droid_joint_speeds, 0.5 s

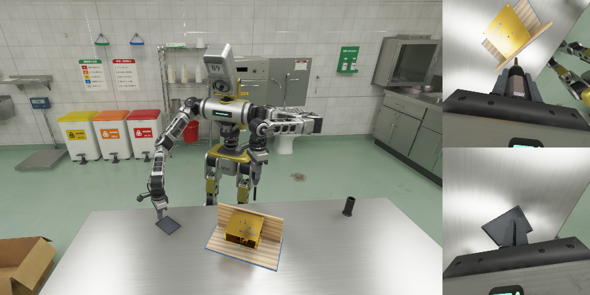R joints 54 15 -64 51 51 -78 66, 549 -151 807, 4 -3 -100, -55 -83 0, 3. L joints 106 61 -95 103 99 -97 -9, 431 299 1115, 0 0 -100, -77 -64 0, 33. Torso joints 489. Base. Camera 1246 515 1650, -81 -37 -44, -42 91 0

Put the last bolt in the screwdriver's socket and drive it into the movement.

[-0.01, 0.02, 0.02, 0.04, 0.01, -0.02, 0.02, 0.95, 0.00, -0.01, 0.00, 0.00, 0.00, 0.00, 0.02, 0.79, 0.000, 0.000, 0.000, 0.000]
